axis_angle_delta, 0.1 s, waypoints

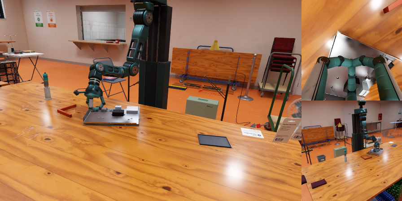R 509 -42 59, 0 -2 -100, -90 -44 1, 0, tips 0 -8 136, 7 4 137, -7 4 136. Base. Camera 1225 714 494, -83 -45 -34, -49 87 5

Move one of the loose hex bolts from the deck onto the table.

position: 0.0 0.0 0.7; rotation: 0.96 0.26 -0.04 1.0; gripper: 0.1; thumb: 0.0 0.3 -0.2; index: -0.5 -0.2 -0.3; middle: 0.4 -0.2 -0.3
base: 0.0 0.0 0.0
